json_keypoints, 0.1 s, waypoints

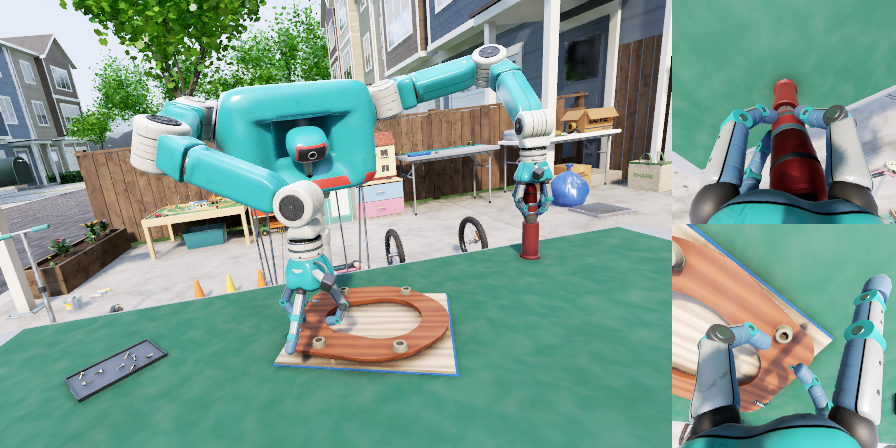R 522 -126 65, 2 -1 -100, -64 -77 0, 38, tips 0 -26 111, 93 0 112, 0 25 111, -96 0 109. L 379 504 129, 1 0 -100, 10 -100 0, 28, tips 0 24 122, 18 0 122, 0 -18 122, -24 0 122. Base. Camera 1069 -234 382, -93 28 -25, 32 94 -12
{"right": {"points": [520.2, -124.9, 184.6, 540.6, -104.0, 64.7, 503.8, -148.6, 64.6], "thumb": [0.0, -25.9, 111.0], "index": [92.7, 0.0, 111.6], "middle": [0.0, 25.3, 111.1], "ring": [-95.8, 0.0, 108.6]}, "left": {"points": [378.2, 504.3, 248.6, 381.3, 480.3, 128.6, 376.7, 528.4, 128.6], "thumb": [0.0, 23.7, 122.3], "index": [17.7, 0.0, 121.9], "middle": [0.0, -18.0, 122.3], "ring": [-24.3, 0.0, 122.5]}, "base": [0.0, 0.0, 0.000]}

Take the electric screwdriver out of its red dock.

{"right": {"points": [521.5, -126.4, 184.7, 540.4, -104.2, 64.8, 503.5, -148.9, 64.7], "thumb": [0.0, -26.5, 110.9], "index": [95.5, 0.0, 108.9], "middle": [0.0, 25.2, 111.2], "ring": [-95.6, 0.0, 109.1]}, "left": {"points": [378.0, 503.8, 262.1, 380.3, 487.1, 142.1, 377.5, 520.6, 142.1], "thumb": [0.0, -6.1, 103.9], "index": [-18.3, 0.0, 92.9], "middle": [-1.0, 20.0, 93.3], "ring": [17.7, 0.0, 89.5]}, "base": [-1.0, 0.0, 0.000]}
